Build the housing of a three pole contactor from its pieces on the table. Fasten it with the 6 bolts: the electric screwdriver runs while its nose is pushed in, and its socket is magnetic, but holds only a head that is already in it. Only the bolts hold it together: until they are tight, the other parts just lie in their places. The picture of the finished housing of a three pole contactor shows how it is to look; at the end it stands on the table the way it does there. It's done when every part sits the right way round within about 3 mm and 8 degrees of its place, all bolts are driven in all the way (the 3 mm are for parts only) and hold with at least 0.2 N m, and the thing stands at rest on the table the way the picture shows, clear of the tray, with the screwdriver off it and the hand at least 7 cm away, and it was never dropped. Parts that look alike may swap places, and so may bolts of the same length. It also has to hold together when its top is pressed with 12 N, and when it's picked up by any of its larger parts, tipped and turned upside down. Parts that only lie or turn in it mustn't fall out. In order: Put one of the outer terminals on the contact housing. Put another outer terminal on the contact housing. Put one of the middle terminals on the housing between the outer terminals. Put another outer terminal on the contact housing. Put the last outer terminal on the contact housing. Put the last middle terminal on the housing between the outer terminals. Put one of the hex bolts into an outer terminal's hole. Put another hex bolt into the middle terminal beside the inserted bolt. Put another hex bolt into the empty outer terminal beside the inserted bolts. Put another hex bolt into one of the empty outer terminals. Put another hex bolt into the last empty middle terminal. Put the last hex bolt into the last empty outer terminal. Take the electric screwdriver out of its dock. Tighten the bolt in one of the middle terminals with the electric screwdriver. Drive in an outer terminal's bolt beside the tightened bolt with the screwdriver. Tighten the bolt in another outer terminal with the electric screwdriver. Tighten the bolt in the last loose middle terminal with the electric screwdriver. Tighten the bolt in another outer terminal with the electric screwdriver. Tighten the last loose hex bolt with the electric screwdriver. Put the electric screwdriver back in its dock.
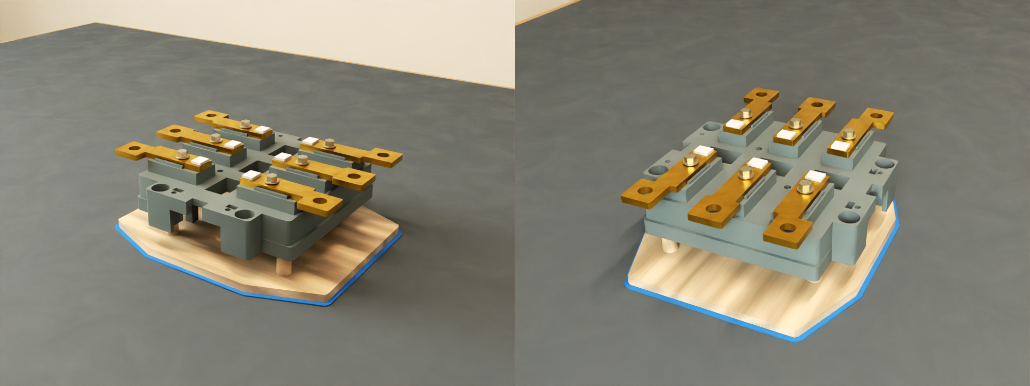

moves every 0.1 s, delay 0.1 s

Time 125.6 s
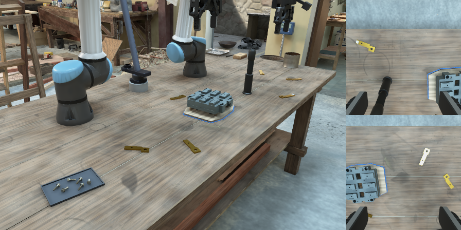C525 R526535491501600499435500424085 L614548559499600500435499424086

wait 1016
R499500499500500500460 L501500501500501500460
R494501497500499500460 L504502504500505500460
R487504494500497500460 L508506508500510501461
R478510489500494500486 L512515512499518502500
R470518485500493500500 L516523516499525503500
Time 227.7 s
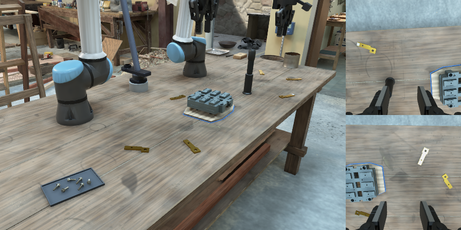C525 R522536489501600499437500422033 L617550561498600500427499432040

R467526483500492500500 L517530518498529503500
R465533481500491500500 L518534518497532503500
R465536481499490500500 L518538518497533502500
R467535483499490500500 L517539517497533502500
R469536485499490500500 L516540517496534502500
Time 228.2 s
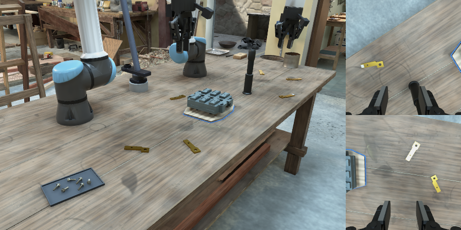C525 R504552480501600500451500413034 L626568570492600498402492483040

R471537486499491501500 L515538516495533502500
R471539485499491501500 L515538516495533501500
R471540484499490500500 L514539515494532501500
R472540484499490500500 L514539515494532501500
R473541485499491500500 L514540515493532500500
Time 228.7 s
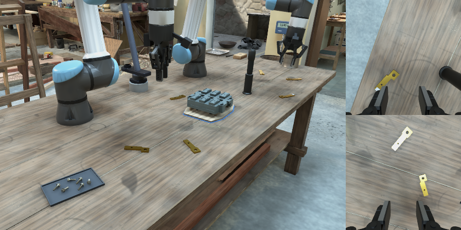C525 R488573472501600500468500405034 L635589579485599495411489544040

R473542487499491500500 L512539513492532500500
R474543487499491500500 L510539512493530500500
R476543487499490501500 L508533509494525499500
R478544487499490501500 L505525506495520499500
R480541488499491500500 L503515503497512499500
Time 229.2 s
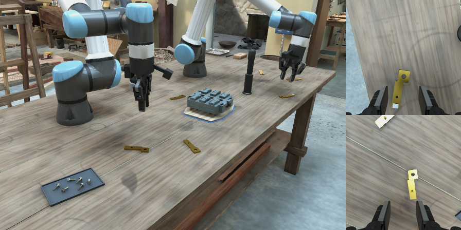C525 R474596465500600500485500401034 L640609585481598491446497584040

R484536491499493500500 L501507501499505499500
R489527494499495500500
R494517496499496500500
R498507497
R500502499
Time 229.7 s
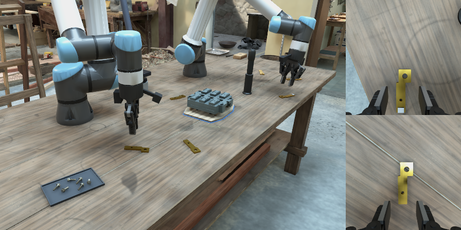C525 R467611461501600500495500400034 L641612585481598491453499588040

hold
R500500500
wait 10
L500504500
L499510500
L497520500
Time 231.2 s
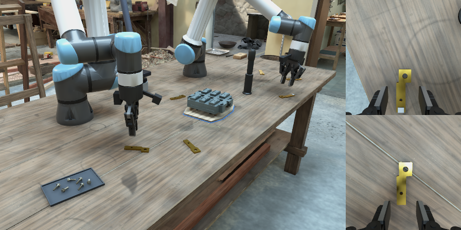C525 R467611461501600499496499400034 L641613585481598491453499588040

L496527500
L495528500
L496523498499500500500
L497515498
L497510499
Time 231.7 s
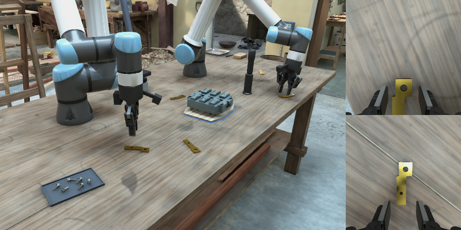C525 R467611461501600499496499400034 L639626585480598490453499588040

L499505500
hold
hold
L499500500500500500472
hold
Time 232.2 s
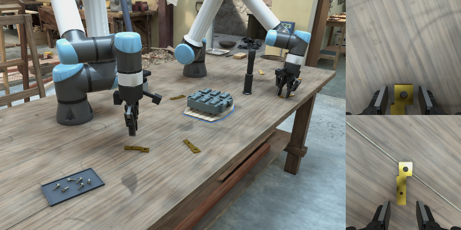C525 R467611461501600499496499400034 L639628585481598490453500588040

hold
hold
L500501500
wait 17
L500499500
L500495500
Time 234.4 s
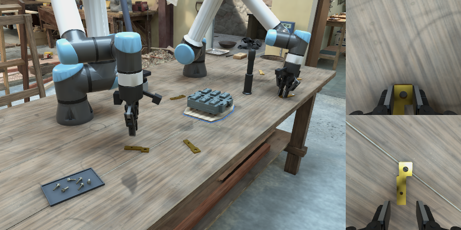C525 R467611461501600499496499400034 L638627585481598490453500588023

L497487498
L492478495501499500500
L485471490501498499500
L477470484501496499500
L468471479501496499500
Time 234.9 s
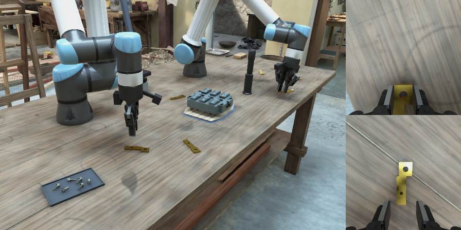C525 R467611461501600499496499400034 L634617582482598490451500587023

L462475477502495499500
L459479477501495499500
L458484477501495500500
L457485476500495500500
L457487478500496500500
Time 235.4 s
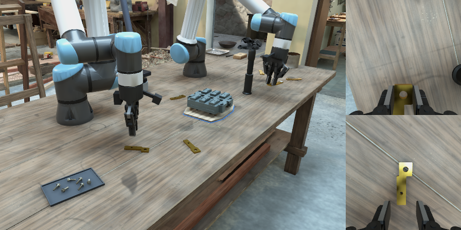C525 R467611461500600499496499400034 L612606570485598491443498582023

L457489478500496500500
L455490477500495499500
L454492477500495499500
L454493478499495500500
L454495479499495501500
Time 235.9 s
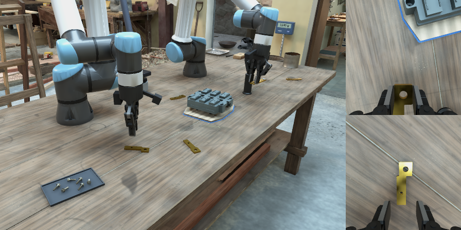C525 R467611461500600499496499400034 L588600558488599491436499577023

L454496480499495500500
L452496481499496500500
L453497482499496501500
L453498481499495501500
L452500481499495501500
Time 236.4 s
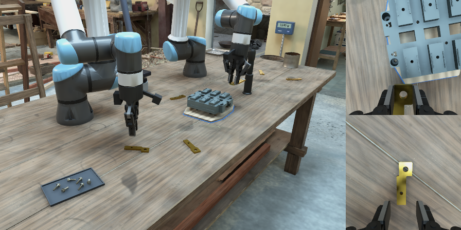C525 R467611461500600499496499400034 L562598548488599489429500571023

L451502482499495501500
L451503483499495501500
L453503484498496501500
L453504485498496502500
L456507486498495502500
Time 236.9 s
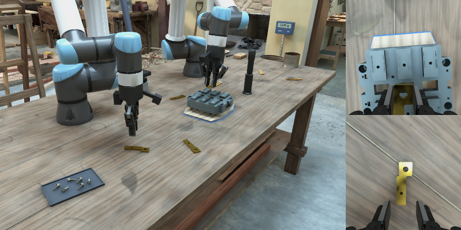C525 R467611461500600499496499400034 L538599540489598486424500565023

L460510487499496502500
L468513489499497502500
L480513493
L489511496499499501500
L496506499
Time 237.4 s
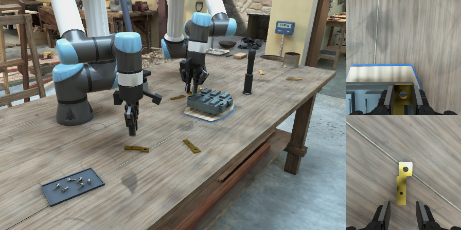C525 R467611461500600499496499400034 L518605534487598484420499559023

L500503500
L501501500
hold
hold
hold
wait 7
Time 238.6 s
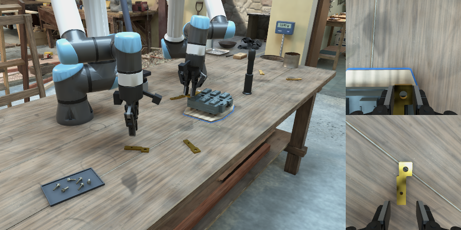C525 R467611461501600499496499400034 L518607534487598484419499559023

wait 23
L499501500
L499503499
L499504499
L499504499
L499504500
L499503500
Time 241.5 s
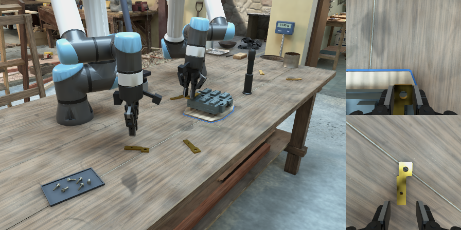C525 R467611461501600499496499400034 L517608533487598484419499559023

L500502500
L500502499
hold
hold
hold
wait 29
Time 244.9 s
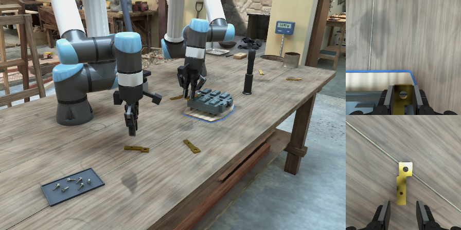C525 R467611461501600499496499400034 L517609533487598484419499559023

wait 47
L500500500500501500514
R500504500 L500500500500501500511
R500511501 L500500500500500500500
R500520502 L500498500
R501527502 L500496500
R501527502 L500489500501500501500
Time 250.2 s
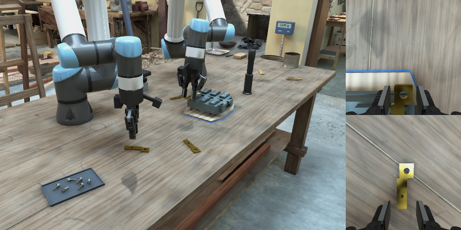C525 R467616461500600499496499400034 L517609533487598484420499559034

R501523501 L501481500502501502506
R500516501 L504478501507504506500
R500511501 L507479503514508512500
R500506500 L512479504518510519500
R500503500500500500474 L518478505518509524500
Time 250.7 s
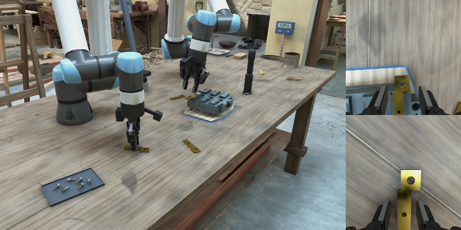C525 R468627462500600499496499400034 L519599534474597499426481564040

L523477504517507529500
L526476501514504531500
L532476497511500533500
L536474495508497534500
L539475492505494534500
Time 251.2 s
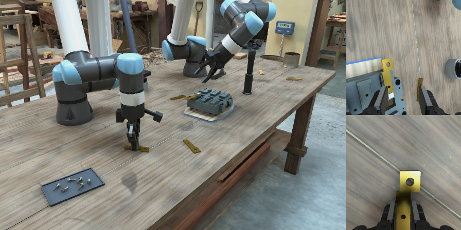C525 R468627462500600499496499400017 L531587535435573522450437560040

L540476489503490533500
L545480487502486531500
L549482486500484529500
L549487486499482525500
L549493486498481522500
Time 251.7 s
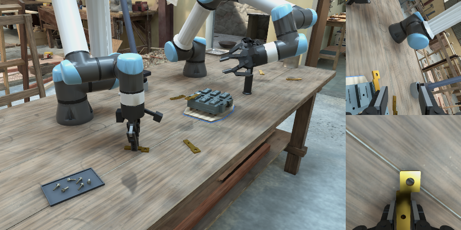C525 R468627462500600499496499400017 L553574528404526507481416551040

L541498488498483518500
L531502491499487513500
L517502495500493507500
L507502498500497503500
hold
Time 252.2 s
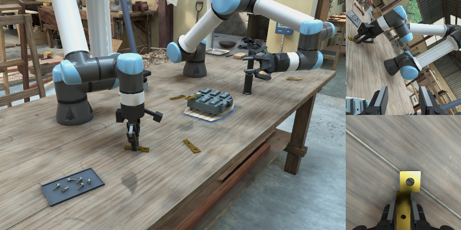C525 R468627462500600499496499400017 L572573523402501481490413548040

hold
hold
hold
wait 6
R500498500
R501494500
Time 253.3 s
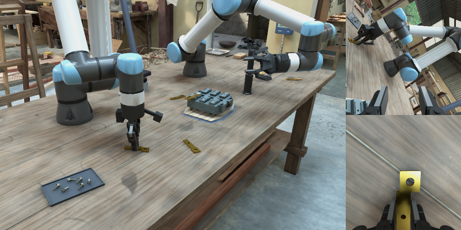C525 R468627462500600499496499400017 L572573522402500481491413548040

R502486501499502499500
R504476503497505496500
R509466507495508492500
R517461512493511487500
R523461517493513484500
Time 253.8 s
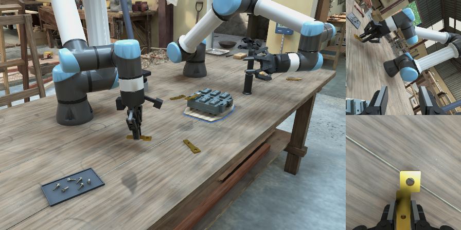C525 R472613465511599491484493402017 L572573522402500481491413548040

R527463522494514481500
R529467525496513479500
R532470527497513478500
R534474529500512477500
R536477531502510476500
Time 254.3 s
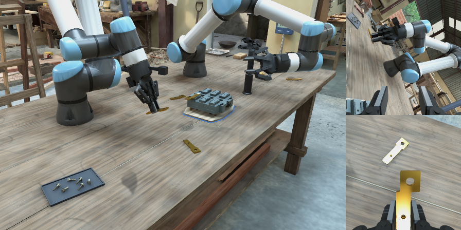C525 R488596478542587476457496410017 L572573522402500481491413548040

R537480532503508475500
R536484532505506476500
R536485532507505476500
R539485533509504475500
R540486533511501475500
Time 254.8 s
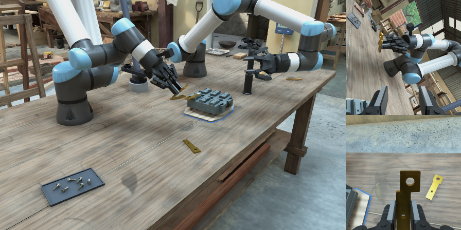C525 R508586495573564475450525417017 L572573522402500481491413548040

R540487533512499476500
R539488534513497477500
R540490535515496477500
R542492534516494478500
R543494534516492479500
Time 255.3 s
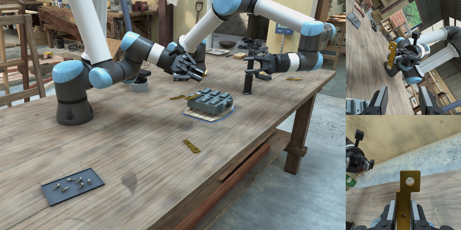C525 R530579513594534491470562427017 L572573522402500481491413548040

R544496533517490480500
R543497530517489482500
R540498525516489484500
R534499520513489487500
R524500514509491491500
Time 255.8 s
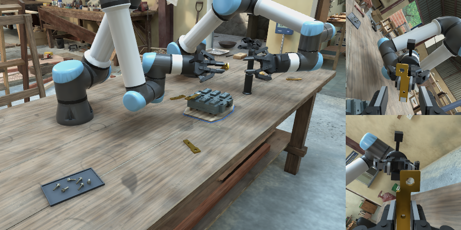C525 R551576528599504514504584446017 L572573522402500481491413548040

R514501506505495495500
R506502501502498498500
hold
hold
hold
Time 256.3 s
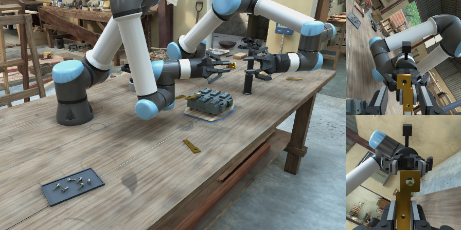C525 R555576530598499519510586450017 L572573522402500481491413548040

R501500500
hold
R500500500
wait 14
L499500501
L495500501
L490501500500499500500
L484501498
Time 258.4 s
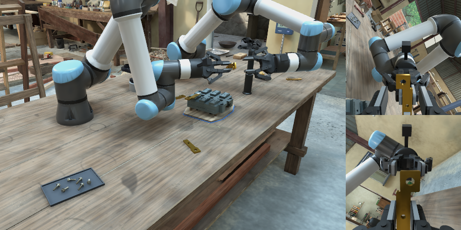C525 R555576530598499519510586450017 L571573523402500480491413548040

L480501498499498499500
L481500498
L486500497500499499500
L492500498
L496500499
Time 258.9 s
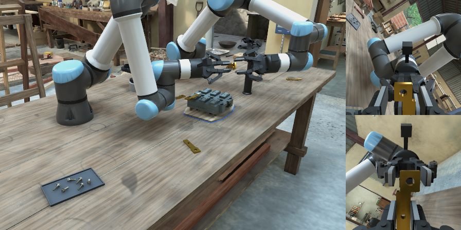C525 R555576530598499519510586450017 L562573522402500478489413549040

hold
hold
L500500500500500500472
hold
hold
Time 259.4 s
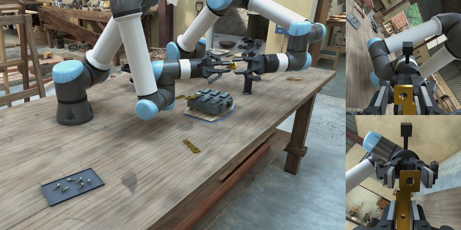C525 R555576530598499519510586450017 L561573521402500478489413549023

hold
hold
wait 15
R500500500500500500517
hold
hold
